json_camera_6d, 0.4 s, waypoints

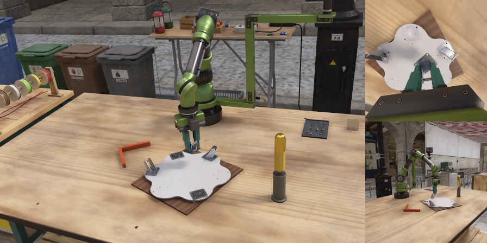R 34 81 1333, 10 88 47, 92 -26 30, 26. Camera 783, -10 -89 -45
{"arm": {"position": [0.034, 0.081, 1.333], "rotation": [-0.387, -0.397, 0.832, 0.917, -0.263, 0.301], "gripper": 0.026}}

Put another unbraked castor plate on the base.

{"arm": {"position": [0.117, 0.115, 1.273], "rotation": [-0.642, -0.297, 0.707, 0.760, -0.365, 0.537], "gripper": 0.010}}
